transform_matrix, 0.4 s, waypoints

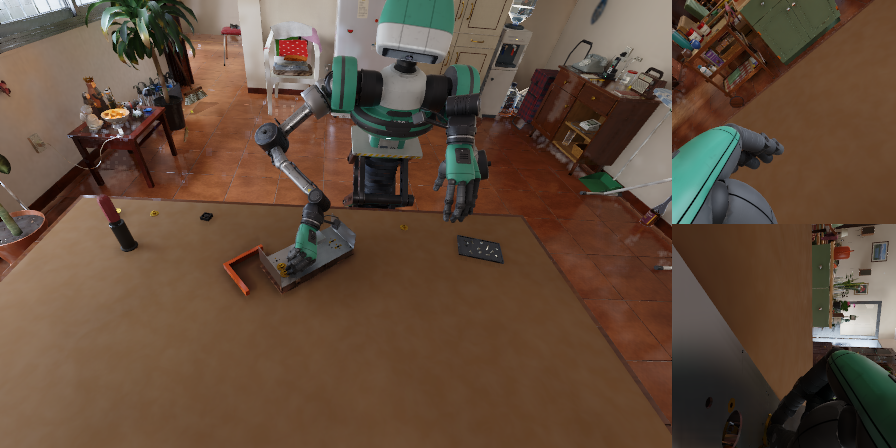R 588 -345 807, 31 -65 -70, 93 36 7, 0, tips 15 39 123, 17 52 124, 7 44 68, -10 42 60, -21 40 55. L 565 35 1066, 0 0 -100, -100 0 0, 96, tips 15 12 123, 21 -106 124, 4 -106 125, -13 -107 122, -28 -104 102. Base. Camera 1153 -268 1515, -74 6 -68, 1 100 7
right matrix: -0.206 0.929 0.309 0.588 0.669 0.364 -0.648 -0.345 -0.714 0.074 -0.696 0.807; gripper: 0.000; thumb: 0.015 0.039 0.123; index: 0.017 0.052 0.124; middle: 0.007 0.044 0.068; ring: -0.010 0.042 0.060; little: -0.021 0.040 0.055
left matrix: -0.003 -1.000 -0.003 0.565 -1.000 0.003 -0.002 0.035 0.002 0.003 -1.000 1.066; gripper: 0.096; thumb: 0.015 0.012 0.123; index: 0.021 -0.106 0.124; middle: 0.004 -0.106 0.125; ring: -0.013 -0.107 0.122; little: -0.028 -0.104 0.102
base: 0.000 0.000 0.000

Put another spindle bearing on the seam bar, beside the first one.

right matrix: -0.207 0.928 0.308 0.589 0.670 0.364 -0.647 -0.346 -0.713 0.072 -0.697 0.820; thumb: 0.017 0.057 0.116; index: 0.020 0.033 0.115; middle: 0.007 0.044 0.069
left matrix: -0.003 -1.000 -0.003 0.566 -1.000 0.003 -0.002 0.035 0.002 0.003 -1.000 1.066
